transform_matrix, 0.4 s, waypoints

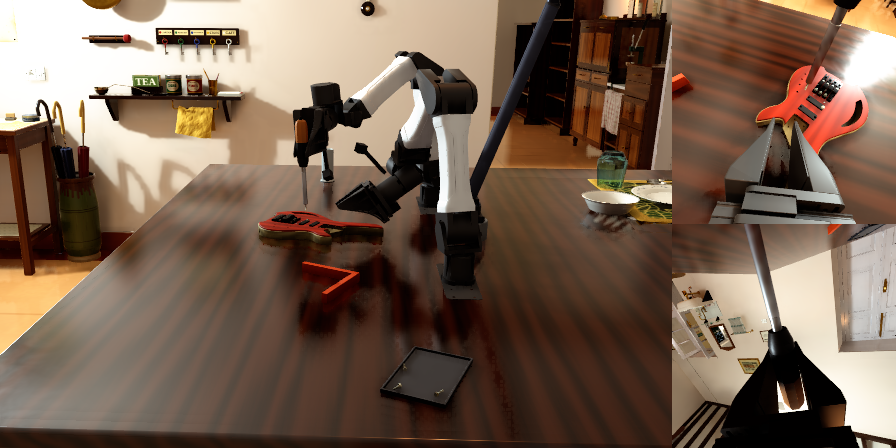R 404 20 966, 30 95 -9, -95 31 5, 27. L 309 33 849, 81 16 -57, 15 -99 -6, 24. Camera 263 1599 1262, 4 -96 -28, -100 -4 1
right matrix: -0.075 -0.951 0.301 0.404 -0.067 0.306 0.950 0.020 -0.995 0.051 -0.086 0.966; gripper: 0.027
left matrix: 0.573 0.149 0.806 0.309 0.038 -0.987 0.155 0.033 0.819 -0.058 -0.571 0.849; gripper: 0.024

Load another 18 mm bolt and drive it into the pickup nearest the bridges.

right matrix: -0.031 -0.935 0.354 0.407 -0.083 0.356 0.931 0.013 -0.996 0.000 -0.089 0.953; gripper: 0.017
left matrix: 0.573 0.149 0.806 0.309 0.039 -0.987 0.154 0.033 0.819 -0.057 -0.571 0.849
